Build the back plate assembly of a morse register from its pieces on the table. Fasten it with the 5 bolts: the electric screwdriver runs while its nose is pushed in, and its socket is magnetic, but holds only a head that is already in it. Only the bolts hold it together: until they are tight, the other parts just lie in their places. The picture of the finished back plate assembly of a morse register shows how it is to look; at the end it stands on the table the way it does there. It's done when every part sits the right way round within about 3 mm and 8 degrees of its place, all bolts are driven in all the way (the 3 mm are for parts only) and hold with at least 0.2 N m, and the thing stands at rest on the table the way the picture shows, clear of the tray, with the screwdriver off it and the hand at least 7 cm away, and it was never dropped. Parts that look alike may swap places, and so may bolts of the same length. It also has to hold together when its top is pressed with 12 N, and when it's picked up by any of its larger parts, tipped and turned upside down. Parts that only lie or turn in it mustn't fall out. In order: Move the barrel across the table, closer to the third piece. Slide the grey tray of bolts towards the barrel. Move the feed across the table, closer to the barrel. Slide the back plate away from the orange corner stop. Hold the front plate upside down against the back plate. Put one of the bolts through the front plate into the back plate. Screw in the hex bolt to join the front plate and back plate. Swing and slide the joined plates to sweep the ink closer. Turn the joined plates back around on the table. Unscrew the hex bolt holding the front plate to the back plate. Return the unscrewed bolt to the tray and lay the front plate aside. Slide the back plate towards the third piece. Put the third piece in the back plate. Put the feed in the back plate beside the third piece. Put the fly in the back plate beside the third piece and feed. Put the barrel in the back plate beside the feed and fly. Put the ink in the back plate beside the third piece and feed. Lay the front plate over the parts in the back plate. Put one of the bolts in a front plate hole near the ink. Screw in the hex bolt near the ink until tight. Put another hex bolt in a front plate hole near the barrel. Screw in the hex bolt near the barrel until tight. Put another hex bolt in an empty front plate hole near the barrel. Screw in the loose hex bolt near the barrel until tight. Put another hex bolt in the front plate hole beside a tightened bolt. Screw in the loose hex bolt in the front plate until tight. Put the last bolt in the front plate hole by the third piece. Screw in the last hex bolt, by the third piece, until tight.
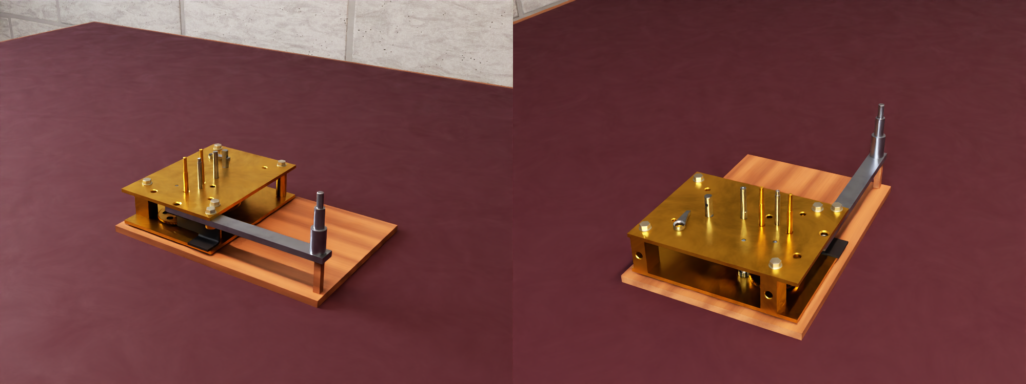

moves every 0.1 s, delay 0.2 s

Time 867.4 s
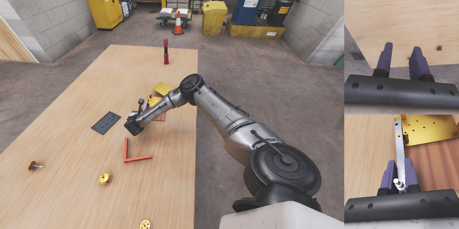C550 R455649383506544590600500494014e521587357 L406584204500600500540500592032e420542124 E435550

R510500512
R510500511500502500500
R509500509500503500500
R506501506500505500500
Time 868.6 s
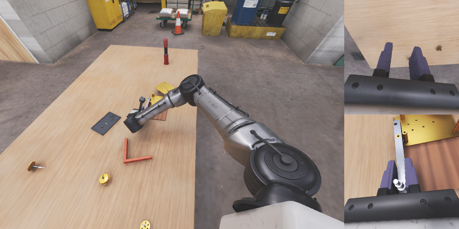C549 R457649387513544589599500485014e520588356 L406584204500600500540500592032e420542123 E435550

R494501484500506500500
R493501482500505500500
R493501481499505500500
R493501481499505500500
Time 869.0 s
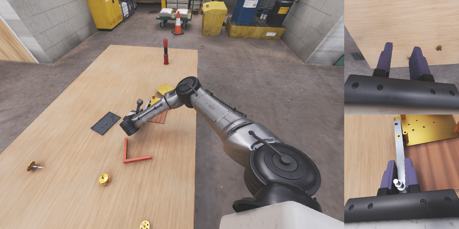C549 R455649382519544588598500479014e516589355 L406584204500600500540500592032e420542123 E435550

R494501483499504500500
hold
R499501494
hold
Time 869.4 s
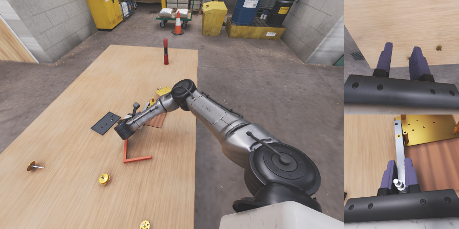C549 R453649376523544587597500474014e512590353 L406584204500600500540500592032e420542123 E435550

hold
hold
hold
hold
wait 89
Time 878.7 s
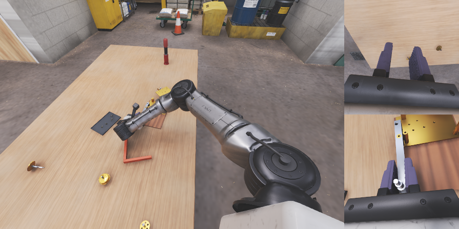C549 R453649375523544587597500474014e512591353 L406584204500600500540500592032e420542123 E435550

hold
hold
R499501496499501500514
R499501496499501500512
hold
hold
R500500499500501500500
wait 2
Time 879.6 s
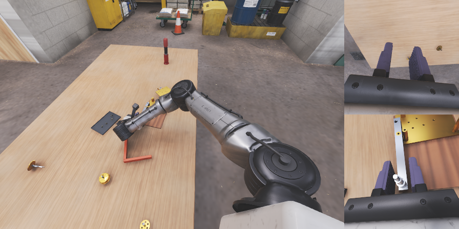C550 R452650374524545586596500474028e511591353 L406584204500600500540500592032e420542124 E435550

R499497494
R497494486500500500514
R495491482
R495489482
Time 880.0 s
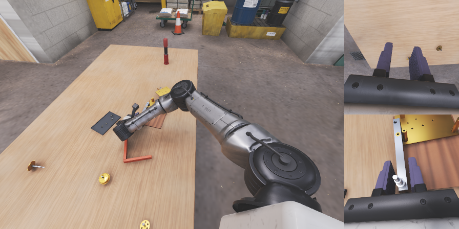C550 R452649374524545586596500473026e511591352 L406584204500600500540500592032e420542124 E435550

R496484485e494491500
R497480489
R498479494
R499482498
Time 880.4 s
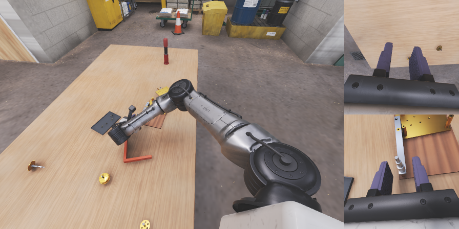C550 R451644366524545586596500473040e509588352 L406584204500600500540500592032e420542124 E435550

R499489500500500500500
R500496500
hold
hold
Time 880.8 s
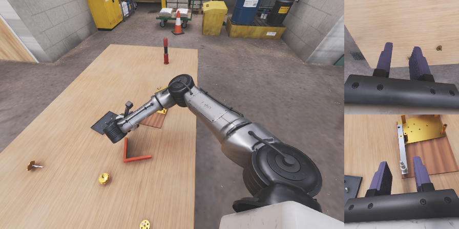C550 R450636365524545586596500473040e509584353 L406583204500600500540500592032e420542124 E435550

hold
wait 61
R500496500 L500496500e500494500
R500489500 L500489500e500487500
R499482500e500481500 L500481500e500480500
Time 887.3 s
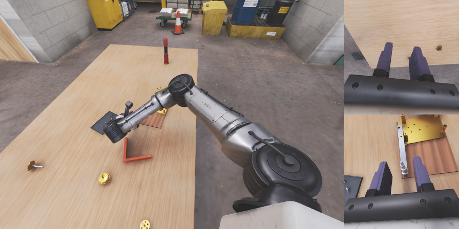C550 R450636365524545586596500473040e509584353 L406583204500600500540500592032e420542124 E435550

R499476500e500476500 L500476500e500475500
R500472500e500472500 L500472500e500471500
R500471500e501470500 L500471500e499470500
R500472500e500472499 L500472500e499472500
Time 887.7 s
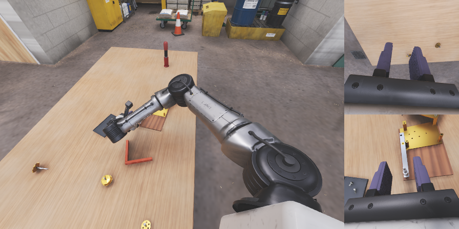C550 R450636365524545586596500474040e509585353 L406583204500600500540500592032e420542124 E435550

R500477500e501476499 L500477500e498476500
R501484500 L500484500e497482500
R501492500 L500492500
hold
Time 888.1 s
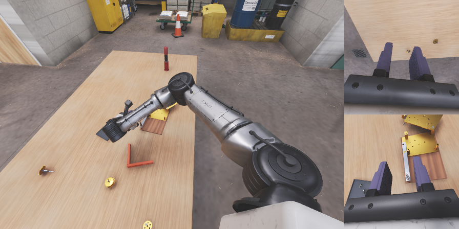C550 R450634365524545586596500474040e509584353 L406582204500600500540500592032e421541124 E435550

hold
R500499500
hold
L500500500
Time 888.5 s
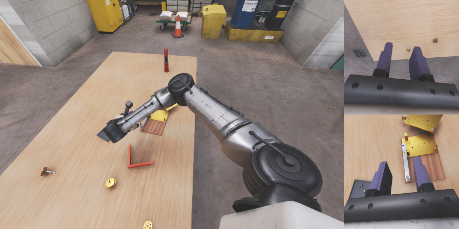C550 R450636365524545586596500473040e509583353 L406583204500600500540500592032e420541124 E435550

hold
hold
B506501500
B518505500
B533511500
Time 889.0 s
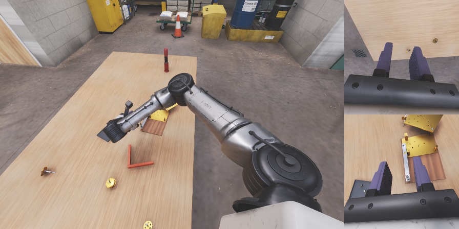C550 R450636365524545586596500473040e509583353 L406583204500600500540500592032e420541124 E435550

B545515500
B553517500
B555517500
B552517500
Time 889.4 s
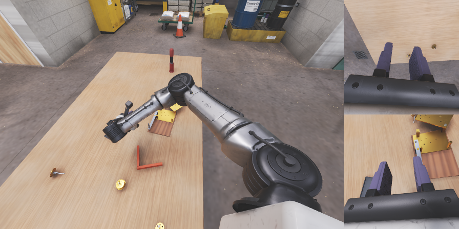C550 R450636365524545586596500474040e512583353 L406583203500600500540500592032e423541123 E435550

B544515501
B532510501
B517505500
hold
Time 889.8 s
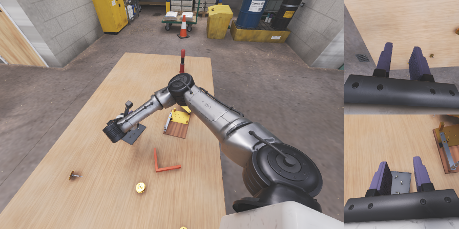C550 R450635365524545586596500473040e511583353 L406583204500600500540500592032e422541124 E436550

hold
hold
hold
hold
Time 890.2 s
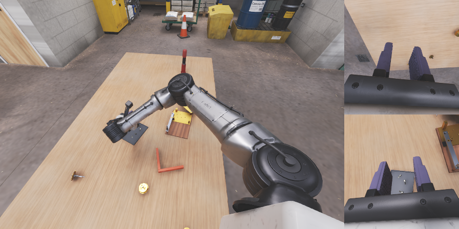C550 R450636365524545586596500473040e508583353 L406583204500600500540500592032e420541124 E435550

hold
hold
hold
hold
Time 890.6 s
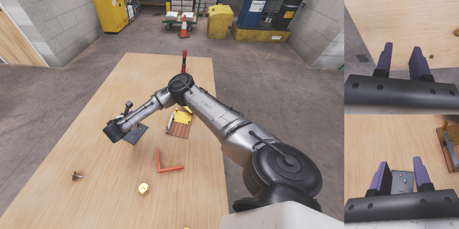C550 R450636365524545586596500473040e509583353 L406583204500600500540500592032e420541124 E435550

hold
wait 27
R502501501499500500504 L500503500
R508503505495500501500 L501510500
R517506510489500503500 L501520500
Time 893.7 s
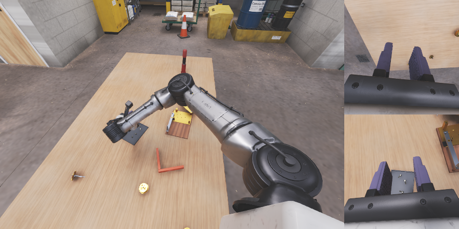C550 R450636365524545586596500473040e509583353 L406583204500600500540500592032e420541124 E435550

R527509515483500505500 L501532501
R535511519479500506500 L500539502
R540512521476500507500 L500541502e495514502
R541512521474500507500 L500538501
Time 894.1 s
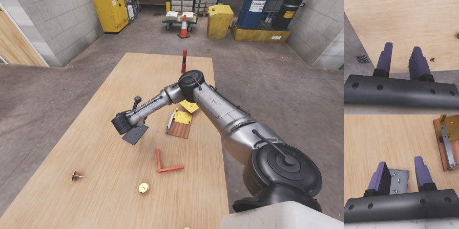C550 R459639370521561576596500473044e519582357 L406593204500600500540500592032e419545123 E435550

R541511522473500507500 L500529500
R540511522473500507500 L500519500
R541510521473500507500 L501509500
R541510520474500507500
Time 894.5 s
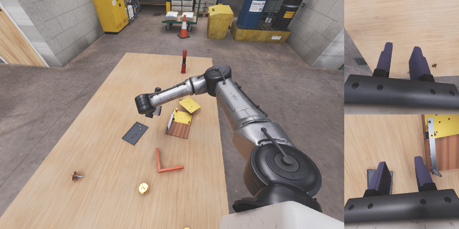C550 R476644379513587547596500473044e544580363 L406608204500600500540500592032e417551124 E435550

R538509518476500507500
R533508515479500506500
R523505511485500505500
R514503507490500503500
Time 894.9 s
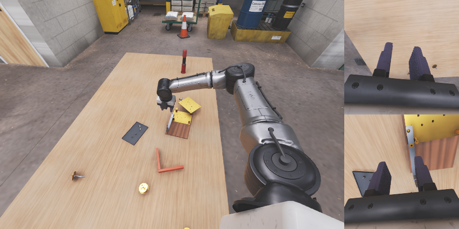C550 R493648387504599512596499474044e564577362 L406609204500600500540500592032e417552124 E435550

R507502503
hold
R500500500
hold
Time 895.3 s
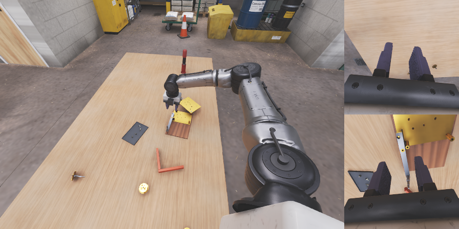C550 R498649390500600500597500474044e570576361 L406609204500600500540500592032e417552124 E435550

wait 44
E503499
E516497
E537495
E562492
E587488
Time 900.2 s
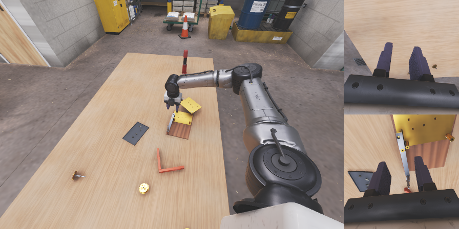C549 R501649390501600500596500472044e572576360 L406609206500600500541500591032e415552126 E436550

E611485
E632482
E650479
E665477
